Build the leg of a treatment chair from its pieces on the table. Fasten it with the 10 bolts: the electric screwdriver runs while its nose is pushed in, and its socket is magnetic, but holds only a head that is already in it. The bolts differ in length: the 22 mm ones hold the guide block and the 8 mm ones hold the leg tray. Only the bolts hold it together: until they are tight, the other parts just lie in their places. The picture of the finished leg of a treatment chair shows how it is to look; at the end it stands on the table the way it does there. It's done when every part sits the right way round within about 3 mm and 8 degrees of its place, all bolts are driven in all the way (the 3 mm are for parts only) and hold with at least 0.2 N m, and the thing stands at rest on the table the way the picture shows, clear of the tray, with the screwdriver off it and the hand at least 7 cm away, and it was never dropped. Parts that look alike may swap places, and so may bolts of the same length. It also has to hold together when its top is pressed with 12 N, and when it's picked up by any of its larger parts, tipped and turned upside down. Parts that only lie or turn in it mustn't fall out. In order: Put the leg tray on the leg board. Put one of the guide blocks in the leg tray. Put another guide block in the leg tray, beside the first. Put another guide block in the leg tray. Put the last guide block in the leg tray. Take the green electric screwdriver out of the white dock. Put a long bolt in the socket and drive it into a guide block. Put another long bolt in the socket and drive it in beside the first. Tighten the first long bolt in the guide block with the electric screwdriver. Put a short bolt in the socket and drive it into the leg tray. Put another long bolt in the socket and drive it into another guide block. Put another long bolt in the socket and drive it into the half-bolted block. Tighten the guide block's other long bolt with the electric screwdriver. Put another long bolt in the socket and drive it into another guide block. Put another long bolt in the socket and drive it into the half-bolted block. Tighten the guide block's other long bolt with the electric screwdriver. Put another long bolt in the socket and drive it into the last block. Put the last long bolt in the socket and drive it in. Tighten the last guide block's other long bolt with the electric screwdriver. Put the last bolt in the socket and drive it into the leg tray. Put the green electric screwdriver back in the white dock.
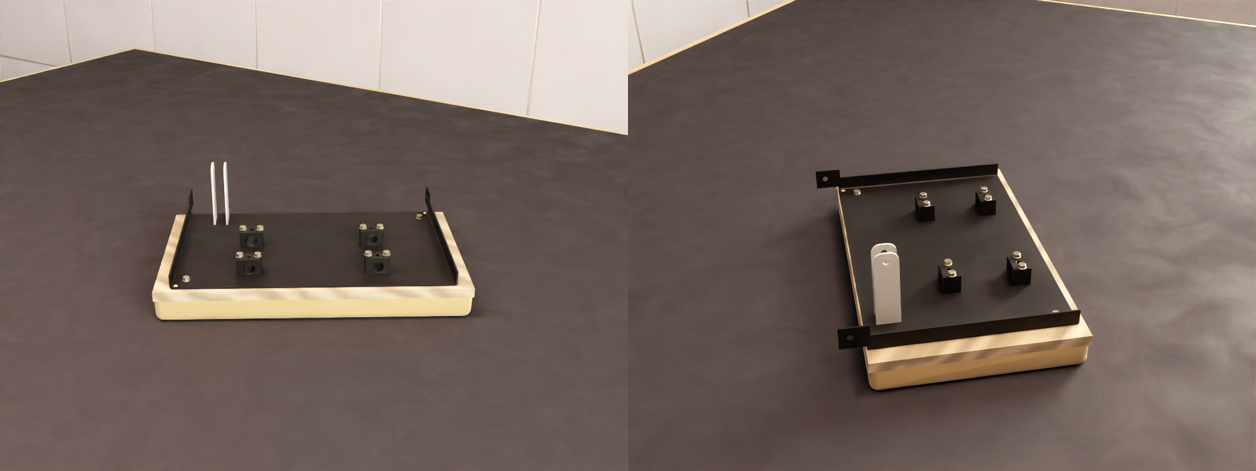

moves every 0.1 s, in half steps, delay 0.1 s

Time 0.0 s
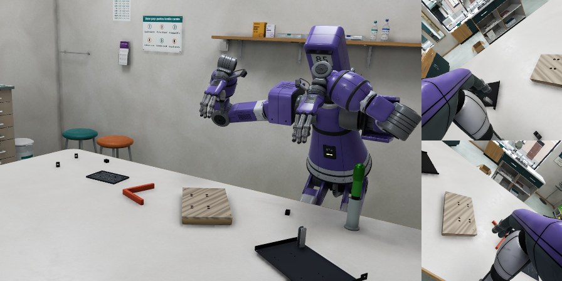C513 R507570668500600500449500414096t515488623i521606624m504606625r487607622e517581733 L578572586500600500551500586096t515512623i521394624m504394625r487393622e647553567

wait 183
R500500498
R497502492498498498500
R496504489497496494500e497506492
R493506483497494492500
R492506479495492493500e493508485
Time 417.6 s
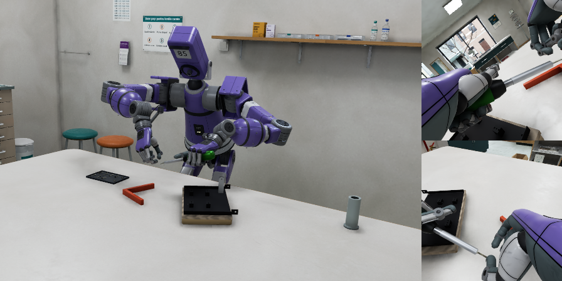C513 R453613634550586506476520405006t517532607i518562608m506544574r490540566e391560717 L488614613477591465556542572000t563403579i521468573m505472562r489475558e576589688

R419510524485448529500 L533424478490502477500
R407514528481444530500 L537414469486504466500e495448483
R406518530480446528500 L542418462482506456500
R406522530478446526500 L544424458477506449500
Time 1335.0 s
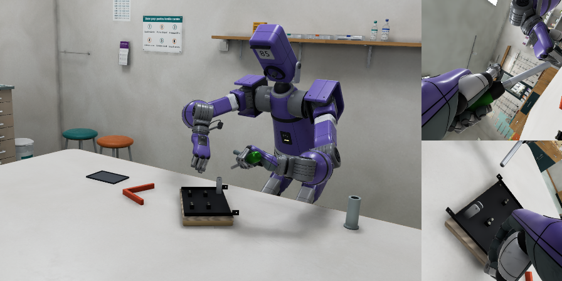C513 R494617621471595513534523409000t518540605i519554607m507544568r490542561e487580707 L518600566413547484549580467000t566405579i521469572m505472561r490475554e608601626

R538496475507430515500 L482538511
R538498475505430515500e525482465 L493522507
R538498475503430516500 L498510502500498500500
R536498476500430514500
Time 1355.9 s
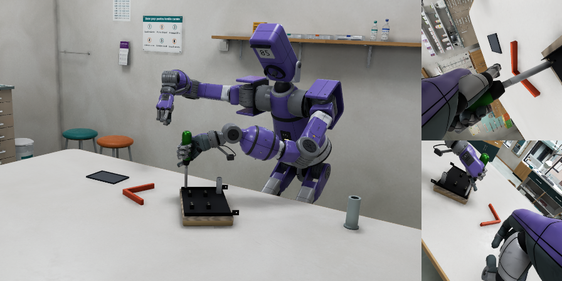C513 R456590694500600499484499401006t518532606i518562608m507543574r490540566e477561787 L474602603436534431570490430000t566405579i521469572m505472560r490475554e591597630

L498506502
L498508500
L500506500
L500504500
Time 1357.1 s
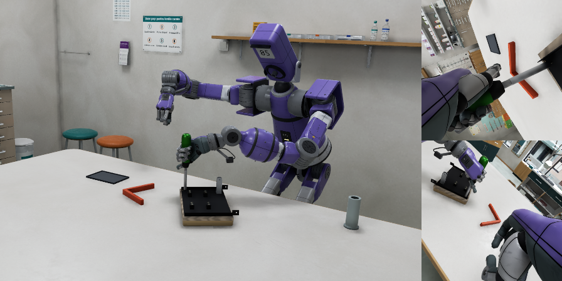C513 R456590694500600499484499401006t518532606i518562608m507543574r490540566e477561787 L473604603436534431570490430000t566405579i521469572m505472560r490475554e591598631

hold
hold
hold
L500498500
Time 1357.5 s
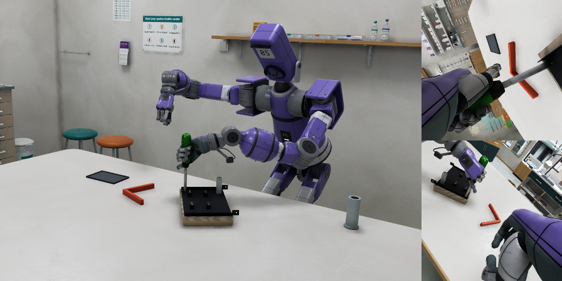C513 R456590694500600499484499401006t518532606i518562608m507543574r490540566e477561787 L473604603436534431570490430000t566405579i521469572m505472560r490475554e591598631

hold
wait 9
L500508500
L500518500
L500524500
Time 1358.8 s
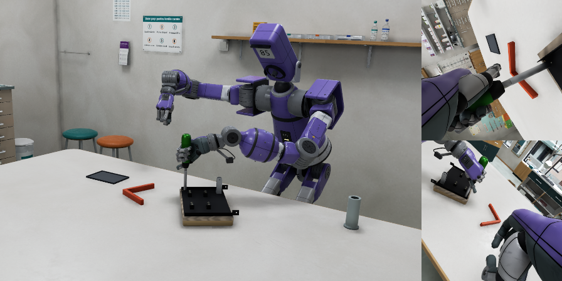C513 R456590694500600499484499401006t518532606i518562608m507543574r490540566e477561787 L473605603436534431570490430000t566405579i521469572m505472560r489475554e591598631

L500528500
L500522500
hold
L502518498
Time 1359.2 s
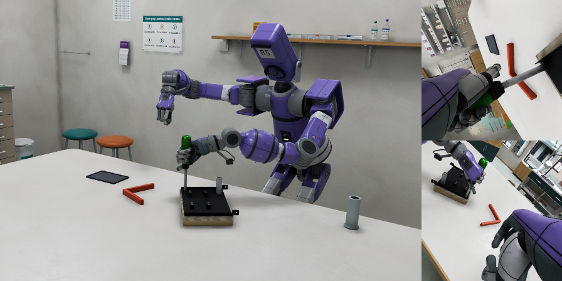C513 R456590694500600499484499401006t518532606i518562608m507543574r490540566e478561787 L473606603436534431570490429000t565405579i521469572m505472560r489475553e591599631

hold
hold
hold
hold
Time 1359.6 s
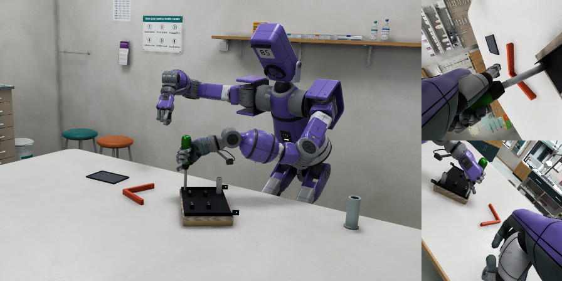C513 R456590694500600499484499401006t518532606i518562608m507543574r490540566e478561787 L473606603436535431570490429000t565405579i521469572m505472560r489475553e591599631

hold
hold
hold
hold
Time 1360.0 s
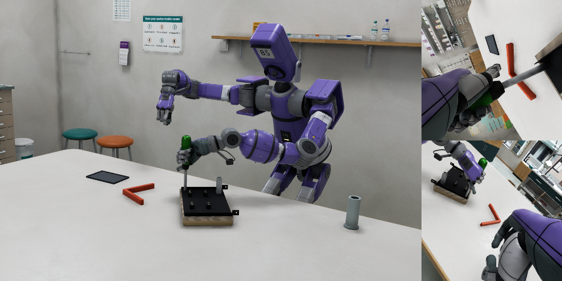C513 R456590694500600499484499401006t518532606i518562608m507543574r490540566e478561787 L473606603436535431570490429000t565405579i521469572m505472560r489475553e591599631

hold
Le505504495
hold
L500516500
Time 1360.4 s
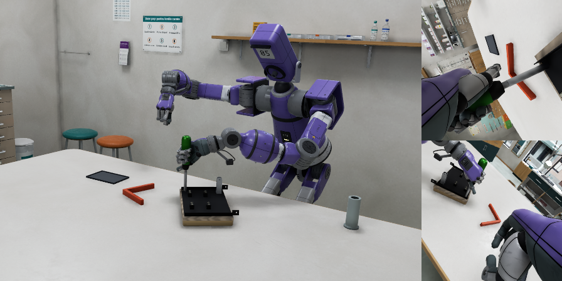C513 R456590694500600499484499401006t518532606i518562608m507543574r490540566e477561787 L473606603436534431570490430000t565405579i521469572m505472560r489475553e591599630

hold
hold
hold
L502516500
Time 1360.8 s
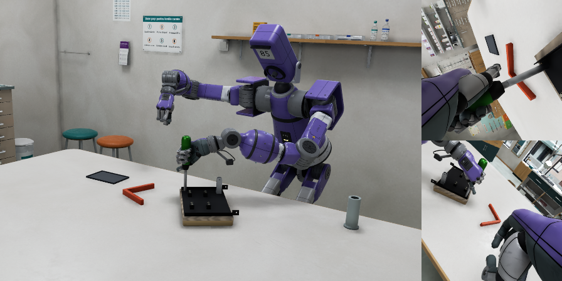C513 R456590694500600499484499401006t518532606i518562608m507543574r490540566e477561787 L473606603436534431570490430000t565405579i521469572m505472560r489475553e591598630

L502518500
hold
hold
hold
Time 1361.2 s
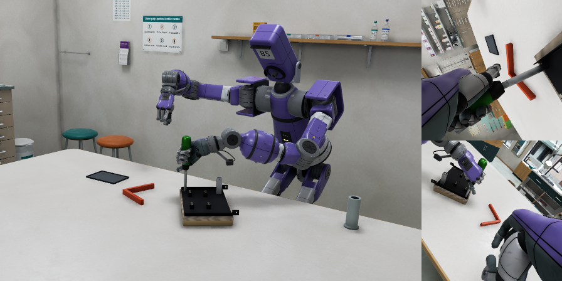C513 R456590694500600499484499401006t518532606i518562608m507543574r490540566e477561787 L473607603436534431570490430000t565405579i521469572m505472560r489475553e591599630

hold
L500518500
hold
hold
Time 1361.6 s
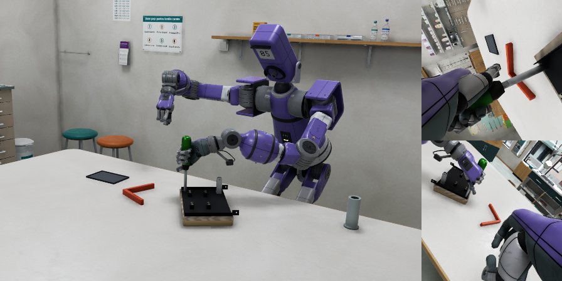C513 R456590694500600499484499401006t518532606i518562608m507543574r490540566e477561787 L473607603436534431571490430000t565405579i521469572m505472560r489475553e591599630

hold
hold
hold
hold
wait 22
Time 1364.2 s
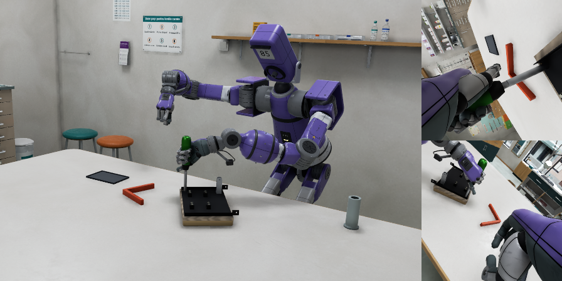C513 R456590694500600499484499401006t518532606i518562608m507543574r490540566e477561787 L473607603436534431570490429000t565405579i521469572m505472560r489475553e591599630

hold
hold
hold
hold
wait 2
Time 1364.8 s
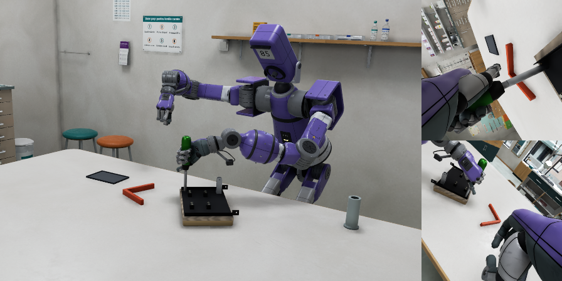C513 R456590694500600499484499401006t518532606i518562608m507543574r490540566e477561787 L473607603436534431570490429000t565405579i521469572m505472560r489475553e591599630

hold
hold
hold
hold
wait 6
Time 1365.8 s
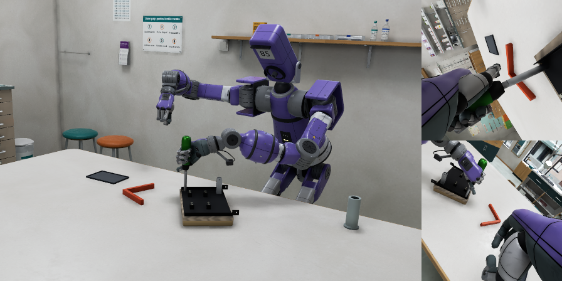C513 R456590694500600499484499401006t518532606i518562608m507543574r490540566e477561787 L473607603436534431570490429000t565405579i521469572m505472560r489475553e591599630

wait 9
L500514498
L502506498
L502500498
L500496498
L500496498
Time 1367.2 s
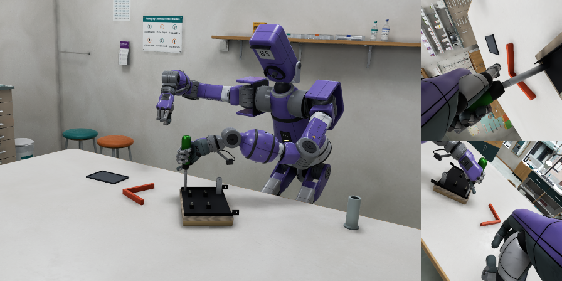C513 R456590694500600499484499401006t518532606i518562608m507543574r490540566e477561787 L473606603436535431570490430000t565405579i521469572m505472560r489475553e591598630

hold
hold
L502498500
hold
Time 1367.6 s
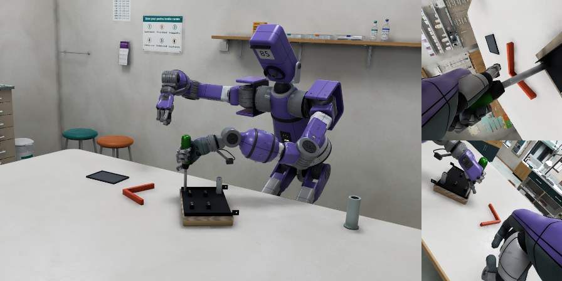C513 R456590694500600499484499401006t518532606i518562608m507543574r490540566e477561787 L473605603436534431570490430000t565405579i521469572m505472560r490475553e591598630

L500496502
hold
L498496502
L498494500
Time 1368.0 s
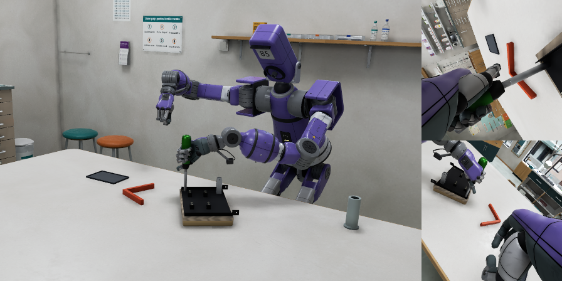C513 R456590694500600499484499401006t518532606i518562608m507543574r490540566e477561787 L473605603436534431571490430000t566405579i521469572m505472560r490475554e591598630

L500492500
L502490500
hold
hold
hold
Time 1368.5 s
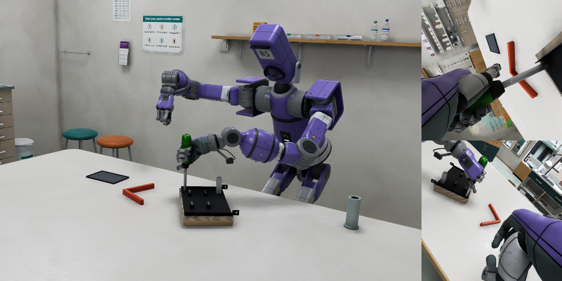C513 R456590694500600499484499401006t518532606i518562608m507543574r490540566e477561787 L473605603436533431571490430000t566405579i521469572m505472560r490475554e591598630

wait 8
L500500502
L500502502
L500504502
hold
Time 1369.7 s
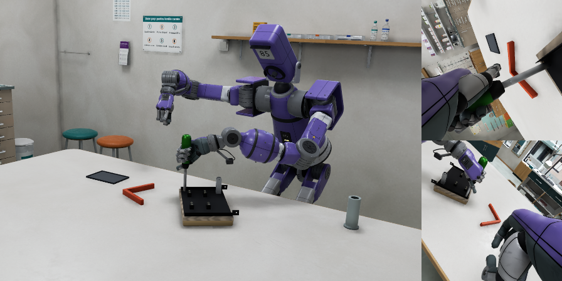C513 R456590694500600499484499401006t518532606i518562608m507543574r490540566e477561787 L473605603436533431571490430000t566405579i521469572m505472560r490475554e591598630

L500506500
L500504498
L502500500
L504500501
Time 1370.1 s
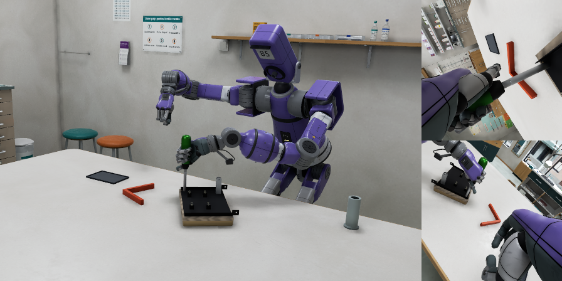C513 R456590694500600499484499401006t518532606i518562608m507543574r490540566e477561787 L473605603436534431570490430000t565405579i521469572m505472560r490475554e591598630

L505500503
L501500504
L498498502
L496498501
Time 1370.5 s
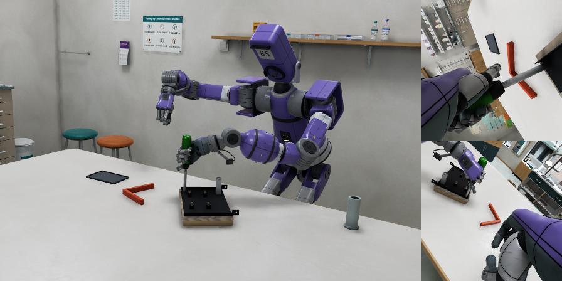C513 R456590694500600499484499401006t518532606i518562608m507543574r490540566e477561787 L473605603436533431571490430000t565405579i521469572m505472560r490475553e591598630

L498498500
L502498498
L504498499
L504496499
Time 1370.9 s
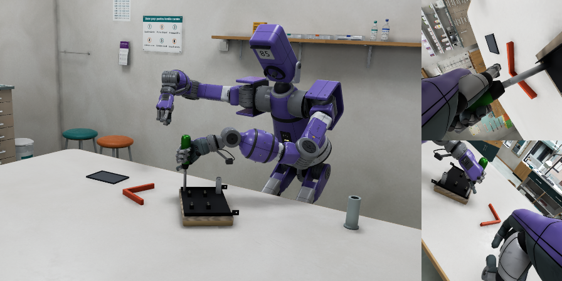C513 R456590694500600499484499401006t518532606i518562608m507543574r490540566e477561787 L473605603436534431570490430000t565405579i521469572m505472560r490475554e591598630

L502498502
L501496504
L500494502
L500492500
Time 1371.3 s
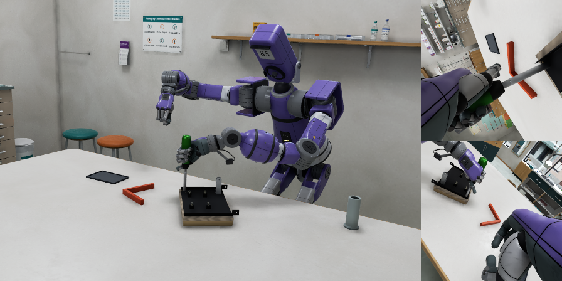C513 R456590694500600499484499401006t518532606i518562608m507543574r490540566e477561787 L473605603436534431571490430000t565405579i521469572m505472560r490475554e591598630

hold
hold
hold
hold
